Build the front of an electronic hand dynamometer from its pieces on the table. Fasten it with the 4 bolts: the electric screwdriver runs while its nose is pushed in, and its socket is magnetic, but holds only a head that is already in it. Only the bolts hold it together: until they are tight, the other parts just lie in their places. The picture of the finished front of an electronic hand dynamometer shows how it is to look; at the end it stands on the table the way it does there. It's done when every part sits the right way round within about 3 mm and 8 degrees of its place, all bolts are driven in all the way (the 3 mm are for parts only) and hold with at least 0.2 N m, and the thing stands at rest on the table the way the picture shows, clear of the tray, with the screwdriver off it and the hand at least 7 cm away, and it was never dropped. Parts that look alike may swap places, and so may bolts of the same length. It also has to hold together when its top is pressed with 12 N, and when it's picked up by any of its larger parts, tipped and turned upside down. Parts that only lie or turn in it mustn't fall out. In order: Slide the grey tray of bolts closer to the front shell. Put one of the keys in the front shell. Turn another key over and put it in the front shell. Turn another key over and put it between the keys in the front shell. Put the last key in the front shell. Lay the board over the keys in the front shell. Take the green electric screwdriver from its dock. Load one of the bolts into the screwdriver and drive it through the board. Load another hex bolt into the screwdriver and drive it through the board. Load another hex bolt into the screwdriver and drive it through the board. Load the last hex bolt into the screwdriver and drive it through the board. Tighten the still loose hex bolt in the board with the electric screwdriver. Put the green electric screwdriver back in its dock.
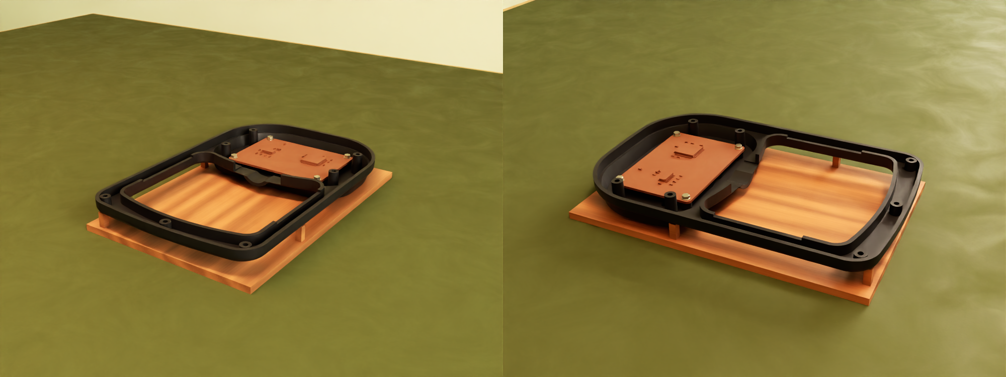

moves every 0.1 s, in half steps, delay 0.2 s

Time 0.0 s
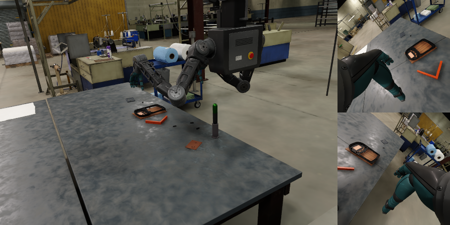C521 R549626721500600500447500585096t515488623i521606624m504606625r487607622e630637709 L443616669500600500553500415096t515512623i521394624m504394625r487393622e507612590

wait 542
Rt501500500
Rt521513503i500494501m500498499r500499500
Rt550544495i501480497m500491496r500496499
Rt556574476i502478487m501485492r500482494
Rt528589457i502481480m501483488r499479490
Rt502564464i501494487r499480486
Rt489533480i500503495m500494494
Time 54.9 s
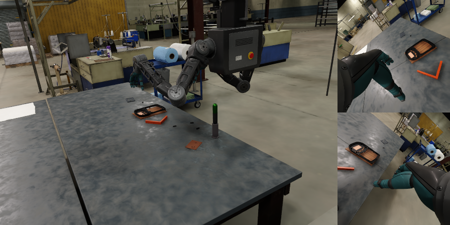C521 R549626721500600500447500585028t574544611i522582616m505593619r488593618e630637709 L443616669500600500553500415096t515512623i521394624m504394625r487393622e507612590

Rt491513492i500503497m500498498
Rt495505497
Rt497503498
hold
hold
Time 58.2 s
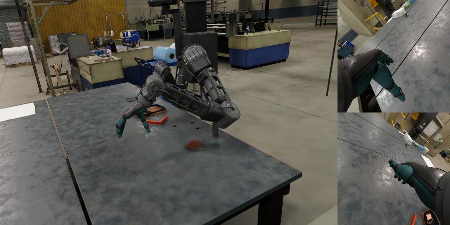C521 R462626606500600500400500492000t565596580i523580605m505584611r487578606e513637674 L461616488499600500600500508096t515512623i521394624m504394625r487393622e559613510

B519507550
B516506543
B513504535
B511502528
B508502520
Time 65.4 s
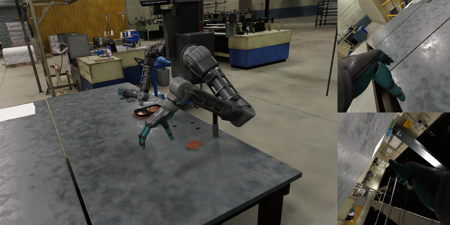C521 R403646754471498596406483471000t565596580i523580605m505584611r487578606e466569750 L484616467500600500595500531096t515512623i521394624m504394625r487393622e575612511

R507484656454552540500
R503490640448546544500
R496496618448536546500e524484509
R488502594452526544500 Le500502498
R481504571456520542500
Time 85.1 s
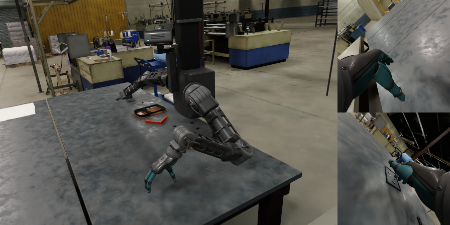C521 R392695834518587545489456589000t565596580i523580605m505584611r487578606e453622743 L484665467500600500595500531096t515512623i521394624m504394625r487393622e575662511

R500518500
hold
hold
hold
hold
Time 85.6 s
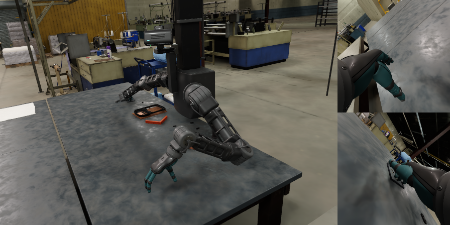C521 R392699834520587545491456589000t565596580i523580605m505584611r487578606e449628738 L484666467500600500595500531096t515512623i521394624m504394625r487393622e575662511

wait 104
R500502500
R502504500
R500506498
R500506498
R498508498
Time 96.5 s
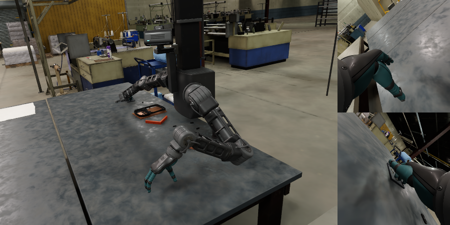C521 R392700834520587545491456589000t565596580i523580605m505584611r487578606e449628738 L484666467500600500595500531096t515512623i521394624m504394625r487393622e575662511

R500506500
R500506500
R500500500
hold
Ri500500501
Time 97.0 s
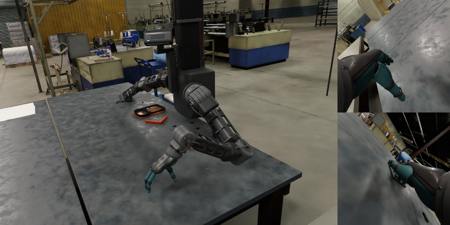C521 R392701834520587545491456589000t565596580i523580604m505584611r487578606e448630737 L484666467500600500595500531096t515512623i521394624m504394625r487393622e575662511

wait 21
Ri501500500
hold
hold
hold
Ri499500500
hold
hold
hold
hold
hold
hold
hold
hold
hold
hold
hold
Ri501499500
hold
hold
hold
hold
Ri499500500
hold
hold
hold
hold
hold
hold
hold
hold
hold
Ri501500501
hold
hold
hold
hold
hold
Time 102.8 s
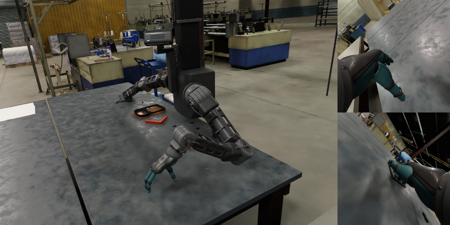C521 R392701834520587545491455589000t565596580i523580605m505584611r487578606e448630737 L484666467500600500595500531096t515512623i521394624m504394625r487393622e575662511

hold
hold
Ri499500500
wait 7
Ri501500500
hold
hold
R500504494
R501504488
R499504484i500499500
R499506480i500498500
R497506470
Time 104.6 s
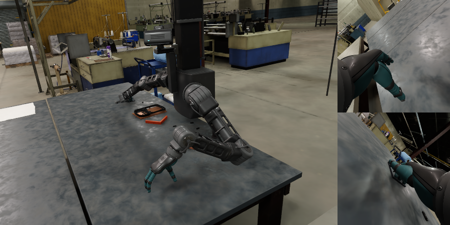C521 R392701832520587546491455589000t565596580i524581605m505585611r487578606e449628738 L484666467500600500595500531096t515512623i521394624m504394625r487393622e575662511

R496508460
R494510452i499495499m500495499
R495514446498498498500i499493498m500494499
R496508452m500499500
R496502462498498500500i500498500
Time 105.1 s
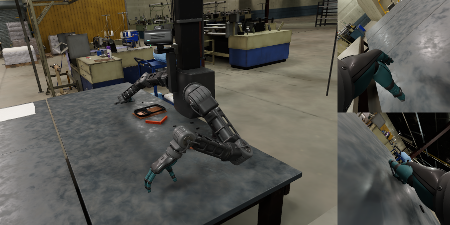C521 R391702825520587546490455589000t565596580i523581605m505584611r487578606e452623741 L484666467500600500595500531096t515512623i521394624m504394625r487393622e575662511

R496504464498498500500
R498504460i500500501
R498506458
R496506460500498500500
R496506460
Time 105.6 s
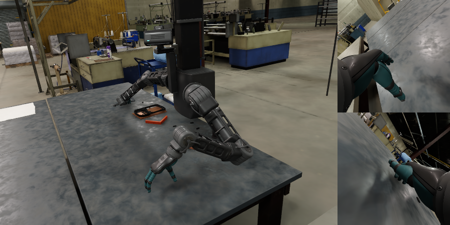C521 R390702816520587546489455589000t564596580i523580605m505584611r487578606e455620744 L484666467500600500595500531096t515512623i521394624m504394625r487393622e575662511

R496506458
R496506458498498498500
R496506458i500497500
R498506458
R498506458
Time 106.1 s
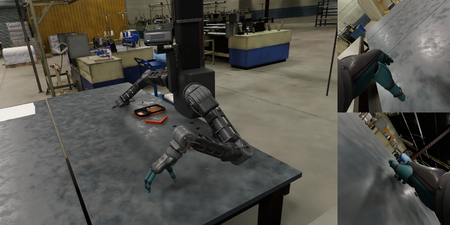C521 R389702806519586547488455588000t565596580i523582605m505584611r487578606e456618745 L484666467500600500595500531096t515512623i521394624m504394625r487393622e575662511

R498506458498498500500i501496499
R498506458
R498506458498498498500
R498508458
R498506458
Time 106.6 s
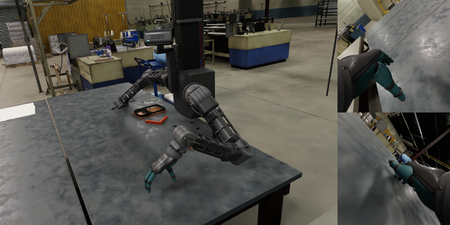C521 R388702795518586547487455588000t565596580i524580604m505585611r487578606e457618746 L484666467500600500595500531096t515512623i521394624m504394625r487393622e575662511

R498506458498498498500i500497501
R498508458498496500500
R500508458498496500500m500499500
R500508456498494498500
R502508456498494498500i499496500
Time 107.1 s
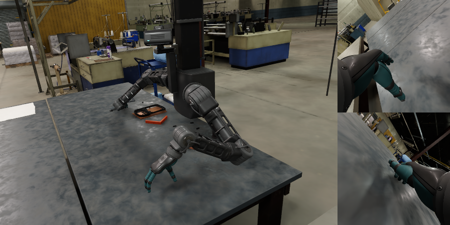C521 R388702787518586547486455588000t565596580i524581605m505584611r487578606e457617746 L484666467500600500595500531096t515512623i521394624m504394625r487393622e575662511

R502508456498494498500
R502508458498494498500
R502508458498492498500
R502508456498492498500
R502508456498494498500i501496500
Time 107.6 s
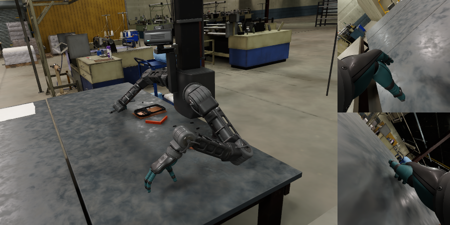C521 R387702776515586548481455587000t565596580i522581605m505584611r487578606e457617746 L484666467500600500595500531096t515512623i521394624m504394625r487393622e575662511

R502508458498494498500
R504508458498494498500
R504508456498494498500
R504508456498494498500
R504508458498494498500
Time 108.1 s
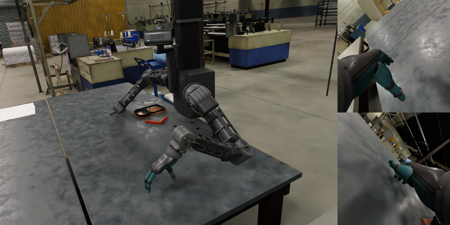C521 R387702766513586549476455586000t565596580i523581605m505584611r487578606e457617746 L484666467500600500595500531096t515512623i521394624m504394625r487393622e575662511

R504508458498492498500
R504508458498492498500
R504508456498494498500
R506508456498494498500
R506508456498492498500
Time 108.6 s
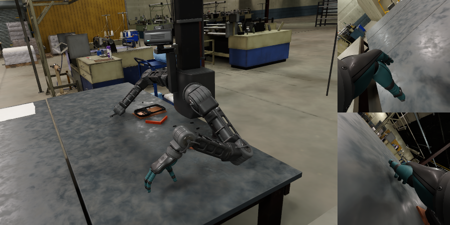C521 R388702756510586549471455585000t564596580i523581605m505584611r487578606e456618745 L484666467500600500595500531096t515512623i521394624m504394625r487393622e575662511

R508508458498490498500
R508508458500490498500
R508508458500490498500
R508508458498490498500
R508508458498490498500
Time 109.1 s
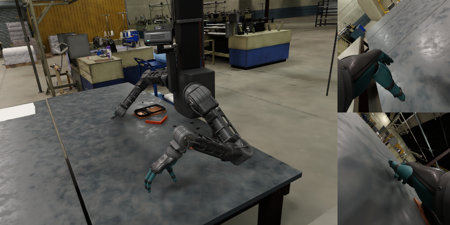C521 R389702746506586550465455582000t565596580i523581605m505584611r487578606e455619744 L484666467500600500595500531096t515512623i521394624m504394625r487393622e575662511

R508508458498490498500
R510508458498490498500
R512508461498490498500m500501500
R512508461500488498500
R512508459500488498500
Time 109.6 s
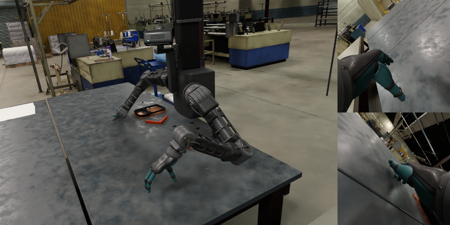C521 R390702736502587550459455579000t565596580i523581605m505584611r487578606e454619744 L484666467500600500595500531096t515512623i521394624m504394625r487393622e575662511

R514508459498488498500
R514508461498488498500
R516508463500488496500i500496499
R516508461500486496500
R518508461498484498500
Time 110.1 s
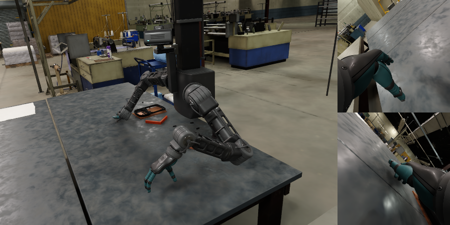C521 R392702727497586550451455574000t564596580i523580605m505585611r487578606e453621743 L484666467500600500595500531096t515512623i521394624m504394625r487393622e575662511

R520508463498484498500
R522508465500482498500i500497501m500499500
R524508465500482498500
R524508465500482498500i500497501
R524508467500484496500
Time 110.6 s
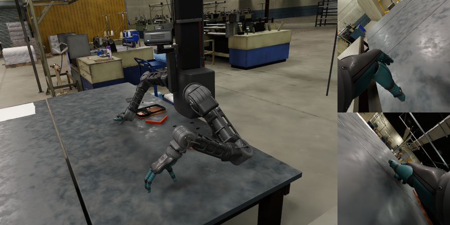C521 R396702718489586549441455567000t565596580i523580604m505584611r487578606e453621743 L484666467500600500595500531096t515512623i521394624m504394625r487393622e575662511

R521508471500486496500
R513508483498490498500
R506508492
hold
hold
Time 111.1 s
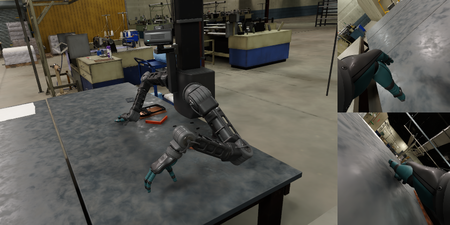C521 R400702711484586548434455560000t564596580i523581605m505584611r487578606e454622743 L484666467500600500595500531096t515512623i521394624m504394625r487393622e575662511

Re581596518
hold
hold
R509508516502504496500
Ri501496500
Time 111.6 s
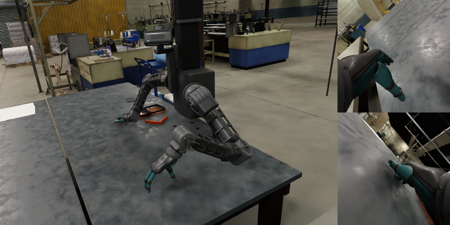C521 R399702709483587546433455559000t565596580i522581605m505585611r487578606e456626744 L484666468500600500595500531096t515512623i521394624m504394625r487393622e575662511

R509508520
hold
Ri500499502
hold
hold
